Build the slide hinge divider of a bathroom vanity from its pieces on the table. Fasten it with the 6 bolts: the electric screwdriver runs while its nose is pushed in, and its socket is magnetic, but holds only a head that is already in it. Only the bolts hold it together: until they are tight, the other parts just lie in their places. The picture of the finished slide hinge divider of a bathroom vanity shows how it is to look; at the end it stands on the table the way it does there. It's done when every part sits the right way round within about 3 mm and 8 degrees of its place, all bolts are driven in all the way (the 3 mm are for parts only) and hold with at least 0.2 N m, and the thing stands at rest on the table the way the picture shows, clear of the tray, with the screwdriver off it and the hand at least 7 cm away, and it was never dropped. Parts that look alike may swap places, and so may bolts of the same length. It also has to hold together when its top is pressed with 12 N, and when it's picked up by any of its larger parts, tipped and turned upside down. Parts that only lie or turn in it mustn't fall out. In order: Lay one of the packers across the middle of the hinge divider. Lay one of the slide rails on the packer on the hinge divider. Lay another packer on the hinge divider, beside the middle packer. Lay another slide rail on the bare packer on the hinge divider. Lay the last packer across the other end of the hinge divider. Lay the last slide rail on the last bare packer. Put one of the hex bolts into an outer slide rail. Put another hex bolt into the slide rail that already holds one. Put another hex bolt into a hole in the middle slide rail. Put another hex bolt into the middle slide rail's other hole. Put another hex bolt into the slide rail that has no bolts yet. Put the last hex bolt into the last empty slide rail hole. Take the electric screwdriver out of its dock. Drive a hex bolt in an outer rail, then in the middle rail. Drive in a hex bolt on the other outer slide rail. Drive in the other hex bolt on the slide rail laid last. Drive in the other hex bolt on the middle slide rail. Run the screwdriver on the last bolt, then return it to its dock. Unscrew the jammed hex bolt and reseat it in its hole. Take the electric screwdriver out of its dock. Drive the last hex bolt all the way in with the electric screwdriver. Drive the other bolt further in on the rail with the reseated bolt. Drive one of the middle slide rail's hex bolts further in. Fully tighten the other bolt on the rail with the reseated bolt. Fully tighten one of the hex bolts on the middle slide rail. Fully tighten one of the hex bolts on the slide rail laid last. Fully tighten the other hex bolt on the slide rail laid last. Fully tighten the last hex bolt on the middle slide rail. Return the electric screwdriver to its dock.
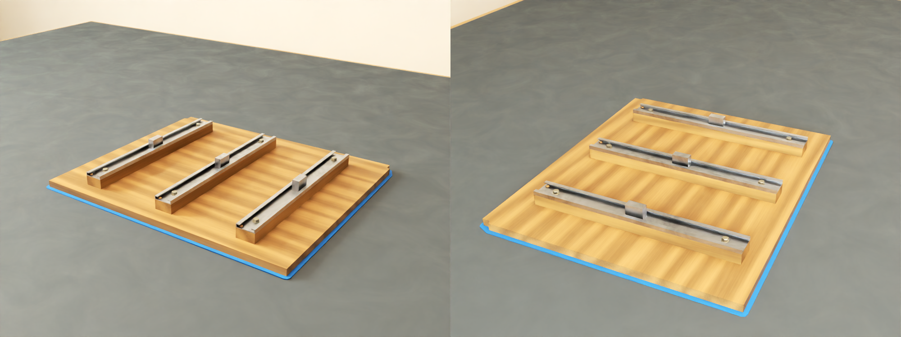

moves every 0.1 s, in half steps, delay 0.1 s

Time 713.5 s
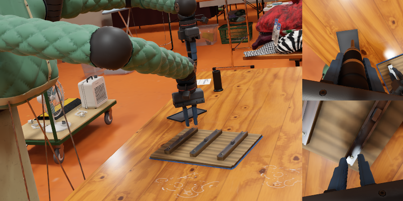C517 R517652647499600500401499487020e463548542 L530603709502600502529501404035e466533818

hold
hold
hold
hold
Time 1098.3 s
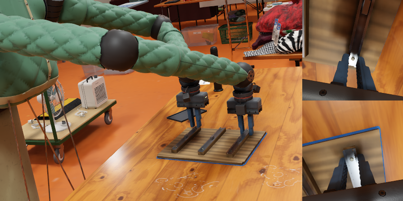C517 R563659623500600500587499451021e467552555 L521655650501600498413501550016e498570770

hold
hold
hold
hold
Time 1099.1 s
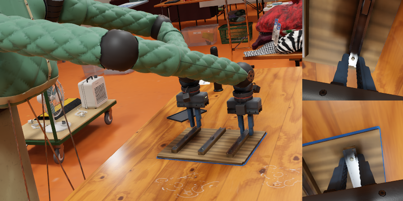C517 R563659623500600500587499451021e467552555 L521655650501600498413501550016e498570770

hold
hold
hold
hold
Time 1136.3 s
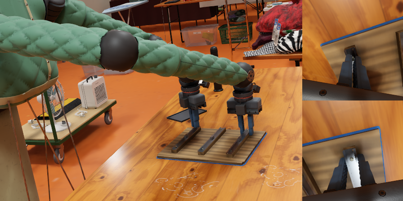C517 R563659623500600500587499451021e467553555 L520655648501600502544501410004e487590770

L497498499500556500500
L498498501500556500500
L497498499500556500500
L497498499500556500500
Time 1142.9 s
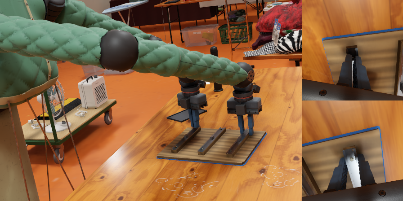C517 R563659623500600500587500451021e467553555 L520655648500600502564501423004e486592770

hold
hold
hold
hold
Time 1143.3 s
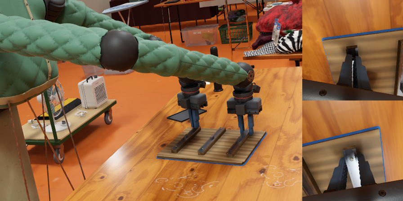C517 R563659623500600500587500451021e467553555 L520655648500600502564501423004e486592770

hold
hold
hold
L497496499500510500500
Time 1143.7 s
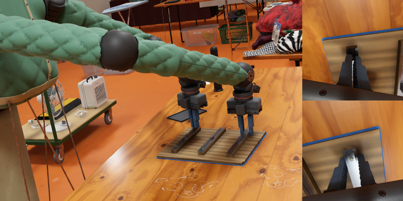C517 R563659623500600500587500451021e467553555 L520655648500600502564501423004e486592770

L497496499500532500500
L499496498499550498500
L499496498499556498500
L497496499500558500500
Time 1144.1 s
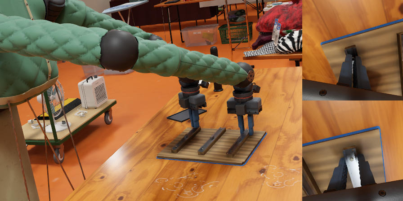C517 R563659623500600500587500451021e467553555 L520655648501600502547501412004e487591770

L498496501500554500500
L498496501500554500500
L498496501501556497500e515482495
L499496498501558497500
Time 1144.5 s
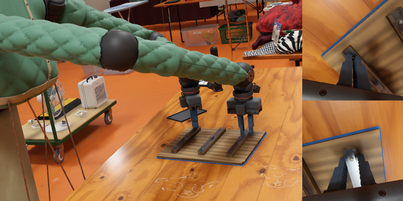C517 R563659623500600500587500451021e467553555 L520655648501600501508501400004e489587771

L499496498500556500500
L499496498500556500500
L499496498499554498500
L499498498499556498500
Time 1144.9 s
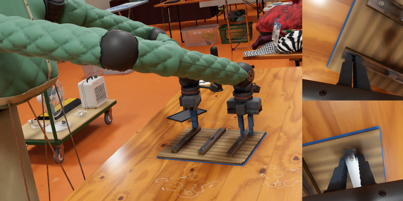C517 R563659623500600500587499451021e467553555 L519655649502600501461501408004e492583771

L499498498499556498500
L498496496499556498500e513484491
L498496496500556500500
L498496496500554500500
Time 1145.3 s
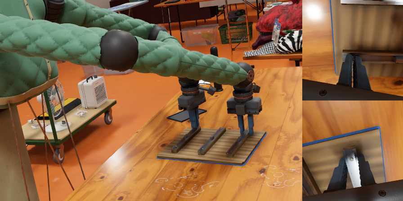C517 R563659623500600500587499451021e467553555 L519655649502600500430501428004e493580771

L498496496499554498500
L498496496497558499500
L498496496497556499500
L496496497499556498500
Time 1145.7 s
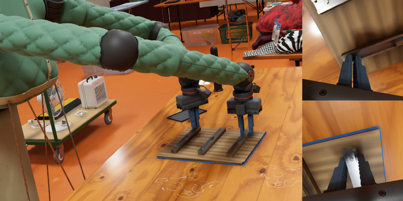C517 R563659623500600500587499451021e467553555 L520655650501600499407501463004e495577771

L495496496499556498500e512486492
L495496496498556501500
L495496496498556501500
L495496496498556501500
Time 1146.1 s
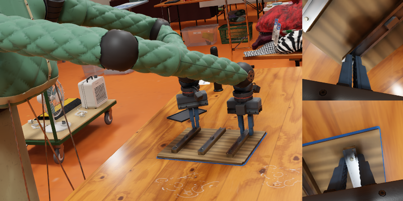C517 R563659623500600500587500451021e467552555 L520655650501600499400501509004e497573770

L495496496498556501500
L495496496498556501500
L495496496497556499500
L495496496498556501500
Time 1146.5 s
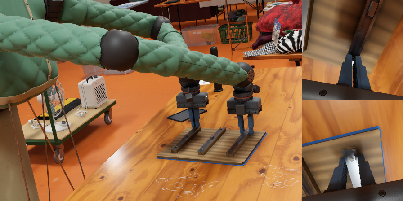C517 R563659623500600500587500451021e467552555 L521655650500600499413501549004e498571770

L495496496498556501500e511486490
L495496496498546501500
hold
L494496496500506500500
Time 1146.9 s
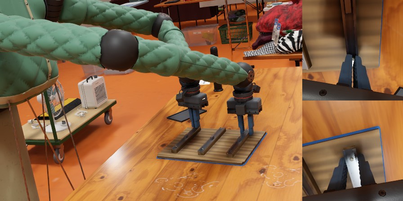C517 R563659623500600500587500451021e467552555 L521655650500600499435501576004e500568770

hold
hold
hold
L495496498498498501514
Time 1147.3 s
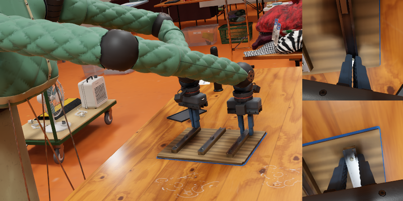C517 R563659623500600500587500451021e467552555 L521655650500600499436501577004e500568769

L495496498498498501511
hold
hold
hold
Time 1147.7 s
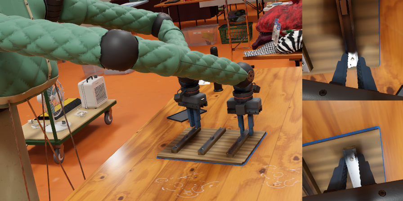C517 R563659623500600500587499451021e467552555 L521655650500600498436501577015e500568770

hold
hold
hold
hold
